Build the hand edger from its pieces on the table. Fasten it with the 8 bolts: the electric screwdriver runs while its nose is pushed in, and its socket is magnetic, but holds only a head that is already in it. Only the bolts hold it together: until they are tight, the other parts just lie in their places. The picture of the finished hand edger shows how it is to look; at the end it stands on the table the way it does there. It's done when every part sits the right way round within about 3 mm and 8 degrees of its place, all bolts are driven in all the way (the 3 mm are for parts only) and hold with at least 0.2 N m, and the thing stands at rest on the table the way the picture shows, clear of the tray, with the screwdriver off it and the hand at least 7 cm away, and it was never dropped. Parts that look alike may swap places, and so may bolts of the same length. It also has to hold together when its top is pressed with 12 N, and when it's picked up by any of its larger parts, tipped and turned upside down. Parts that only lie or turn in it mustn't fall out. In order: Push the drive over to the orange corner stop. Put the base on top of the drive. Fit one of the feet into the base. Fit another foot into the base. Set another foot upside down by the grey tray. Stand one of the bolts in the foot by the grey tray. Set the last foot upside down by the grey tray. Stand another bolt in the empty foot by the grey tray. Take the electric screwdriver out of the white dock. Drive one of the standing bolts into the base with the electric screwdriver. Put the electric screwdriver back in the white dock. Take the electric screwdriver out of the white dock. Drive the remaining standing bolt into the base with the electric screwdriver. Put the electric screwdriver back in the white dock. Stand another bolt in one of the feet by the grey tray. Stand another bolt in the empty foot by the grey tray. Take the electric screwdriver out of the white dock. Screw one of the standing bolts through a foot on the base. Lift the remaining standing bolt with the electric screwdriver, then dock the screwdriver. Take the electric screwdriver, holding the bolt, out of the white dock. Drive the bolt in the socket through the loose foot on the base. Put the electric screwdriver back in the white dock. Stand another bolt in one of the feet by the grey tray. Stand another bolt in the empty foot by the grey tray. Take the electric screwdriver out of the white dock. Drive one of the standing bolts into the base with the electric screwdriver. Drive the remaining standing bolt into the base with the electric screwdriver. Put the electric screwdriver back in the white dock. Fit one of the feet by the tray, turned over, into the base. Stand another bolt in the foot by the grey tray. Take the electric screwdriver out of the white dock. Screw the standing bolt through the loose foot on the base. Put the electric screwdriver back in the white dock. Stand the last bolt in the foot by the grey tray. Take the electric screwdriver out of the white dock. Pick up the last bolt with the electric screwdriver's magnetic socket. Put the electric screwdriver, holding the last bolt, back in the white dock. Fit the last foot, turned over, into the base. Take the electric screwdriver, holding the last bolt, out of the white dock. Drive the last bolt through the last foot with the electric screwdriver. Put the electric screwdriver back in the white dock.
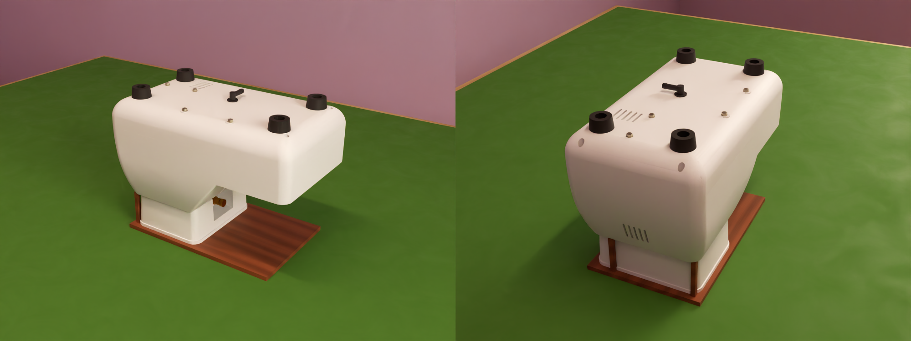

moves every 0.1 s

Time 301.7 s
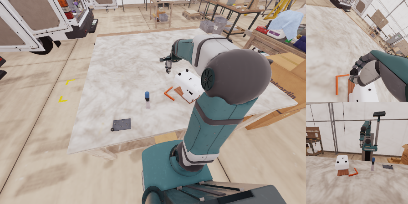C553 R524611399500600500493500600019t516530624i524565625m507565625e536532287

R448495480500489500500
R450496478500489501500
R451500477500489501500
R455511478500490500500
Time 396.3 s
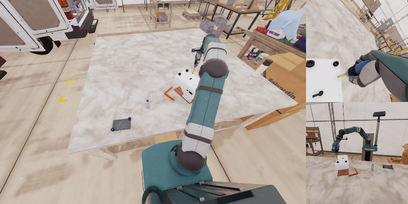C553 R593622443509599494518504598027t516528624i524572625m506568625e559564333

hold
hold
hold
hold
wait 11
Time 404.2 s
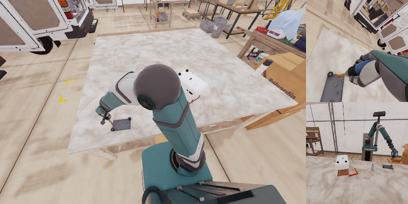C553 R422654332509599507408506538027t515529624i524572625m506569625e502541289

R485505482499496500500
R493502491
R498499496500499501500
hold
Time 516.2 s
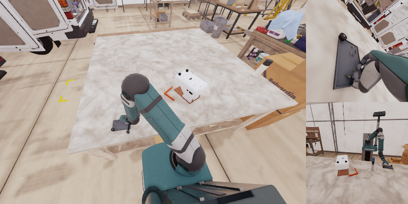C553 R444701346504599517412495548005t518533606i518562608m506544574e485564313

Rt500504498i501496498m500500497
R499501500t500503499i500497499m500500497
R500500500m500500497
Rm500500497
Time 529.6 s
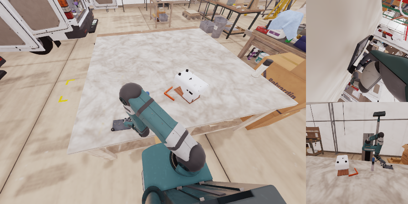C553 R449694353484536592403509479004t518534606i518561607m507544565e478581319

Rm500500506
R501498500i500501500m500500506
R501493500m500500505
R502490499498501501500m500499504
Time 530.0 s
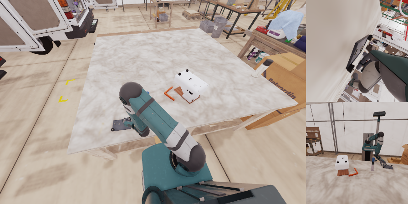C553 R450693353484536592403509479007t518531606i518562608m507544572e478579318

R502493499494502501500m500500502
R501496501490504502500
R501497502487506502500
R501496501485507503500
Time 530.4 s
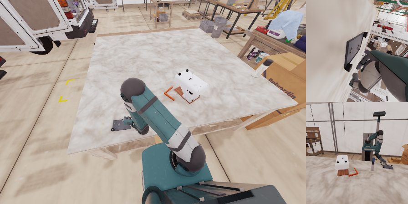C553 R450691353489550586401503485007t518531606i518562608m507544574e482573317

R500496501484508503500
R500497502484508503500t500501500i500499500
R500497502485508503500
R500497502485509503500
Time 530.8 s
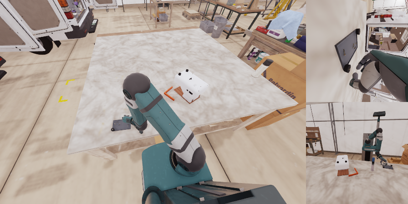C553 R451690353495566575400497496006t518532606i518562608m507544574e486565314

R500497502485509502500
R500498502485510502500
R500498502485510502500
R501498502486511502500
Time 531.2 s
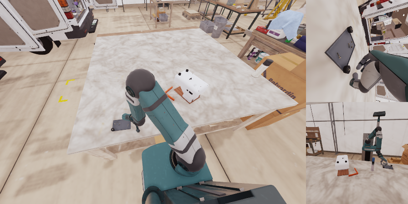C553 R451690354503581558401495512006t518532606i518562608m507544574e490560312

R501498503487511502500t500502499i500497499m500500499
R501499503487511502500t500505498i501495498m500500497
R500498502487512502500t499500500i500500501m500500499
R500498502487512502500t500499501m500500502
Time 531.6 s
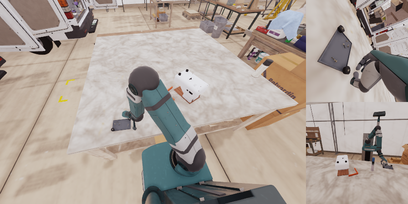C553 R451690354508592537405496532002t518534605i518559607m507543572e493557311

R500498502488512501500
R500499502489510501500i500501500
R500499502492508501500
R500500501495505500500
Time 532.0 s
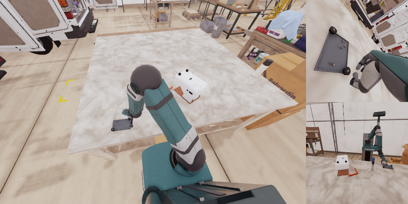C553 R452690354511597522411500545004t518533606i518561608m507543574e495555311

R500500501498502500500
hold
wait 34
Rt500499501i500501502
Rt500493508i499510511m499500509
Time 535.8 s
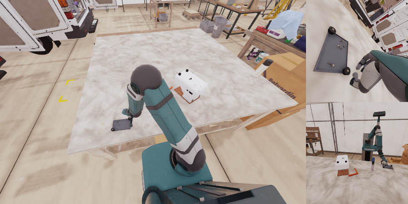C553 R452690354511597522411500546006t518532607i518562610m507543575e495555311

Rt500479517i500527518m498514535
Rt500465516i503536513m499537547
Rt498466509i506531504m501558538
Rt498476500m502543516
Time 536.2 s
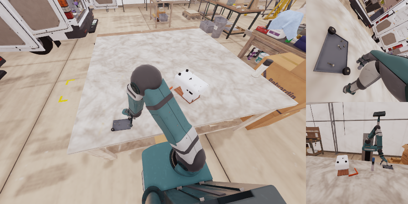C553 R452690354511597522411500546073t518500625i520599626m505577623e495555311

Rt498488498i503507498m501526501
Rm500512499
hold
Ri501503499
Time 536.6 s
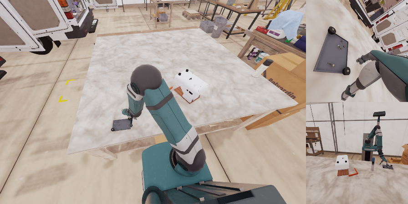C553 R452690354511597522411500546096t515488623i523602626m506606625e495555311

hold
R501498501500501500500t500501500i501502499
R505492504499503501500t500505501i500498500m500497500
R510484508498506501500t500513503i500493501m500492500
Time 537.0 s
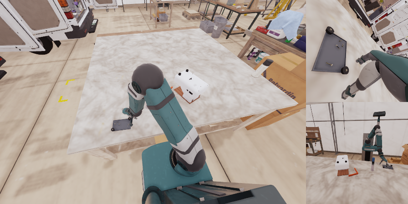C553 R453687355511597520413500549096t516491624i523599626m506604625e496554311

R515473513497509502500t500522504i500490501m500487500
R519465517496511502500t500523503i500491500m500487500
R522462519496513502500t500524501i500492499m500488500
R523463520496514503500t500515499
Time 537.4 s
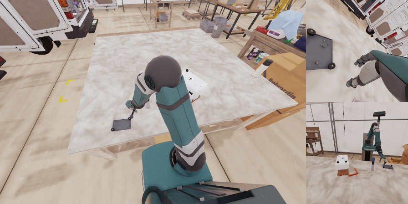C553 R460675361511598514421500561058t516515627i523586628m506590625e506545306

R524465522496514503500t501512498i500494499m500493500
R526466523496514502500t501507497i500495499m500494499
R528466524496515502500t499482498i501504498m500502500
R530466524496515503500t499484499i501502499m500499500
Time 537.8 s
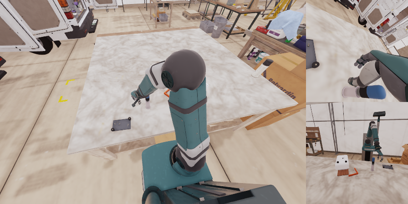C553 R471658371508600505438501578052t516517625i524583626m506585625e517539300

R532468523497515503500t499481499i500508499m500506500
R533470522497515503500i500505500
R531471520497514503500
R529472517497513502500t500498500
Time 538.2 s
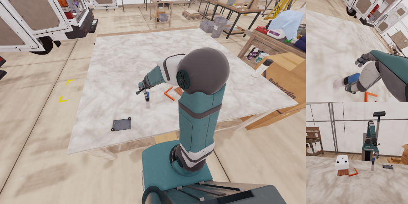C553 R484645379503600499456503590069t515505624i524589626m506589625e525535294

R524478513498510502500
R517484509499507501500
R510492505
hold
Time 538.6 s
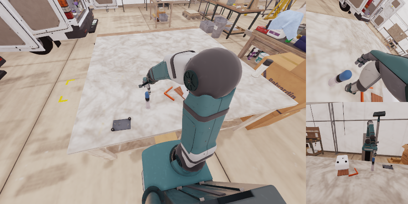C553 R490639382501600497464504593070t515504624i524589626m506589625e528534291

R502500501500500500500
hold
hold
R500500500
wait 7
R500502500500499499500
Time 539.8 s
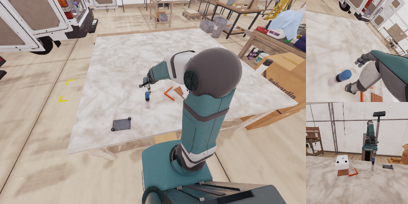C553 R490639382502600497464504593070t515504624i524589626m506589625e528534291

R498509502499497498500
R497517504498496497500
R498526503499496497500
R499530501499496498500
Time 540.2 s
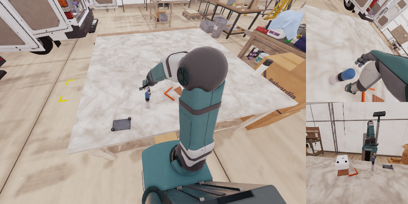C553 R489646383506600495460507591070t515504624i524589626m506589625e526536297

R499532499
R499533499t500501500i500499500m500499500
R500530499500500500500
R500524500t500506500i500496500m500495500
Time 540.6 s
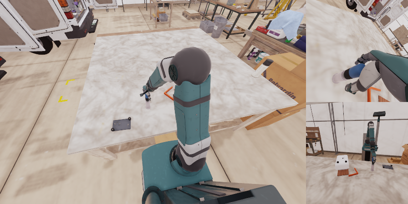C553 R489661383507600494458508591068t515505624i524588626m506588625e523540305

R500518500i500496500
R499515500t500506500i500490500m500495500
R499512500t500505500i500495500m500495500
R500510500t500504500i500495500m500495500
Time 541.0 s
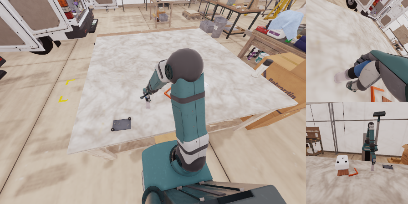C553 R489667383507600495458508591054t515512624i524580626m506582625e521543310

R500505500t500504500m500495500
Rt500504500i500497500m500499500
Rt501513499i499492499m500495499
Rt501519497i499490498m500491498
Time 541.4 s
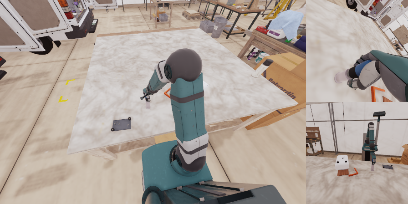C553 R489668383507600495458508591039t516521624i523574625m506577624e520544311

Rt500501500i500497500m500498500
Rt499496501i501502500m500497501
Rt499494501m500498501
R500503500
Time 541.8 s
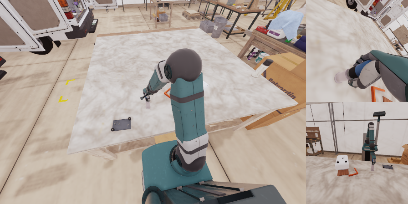C553 R489668383507600495458508591038t515521624i524574625m506572625e520544311

Rm500496500
Rt500503500m501500500
Rt501507499i499498500m500499499
R500502499
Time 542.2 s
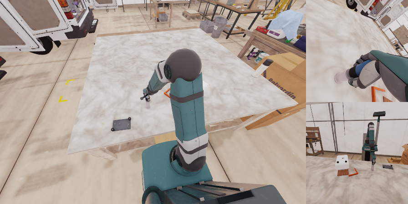C553 R489669383507600495458508591036t515523624i524574625m506572625e520544311

R500503499i500498500
R500504499500500500500m500498500
Rt500502500
R500504499i500499500
Rm500498500
R500505499t500503500i500498500
Rm500497500
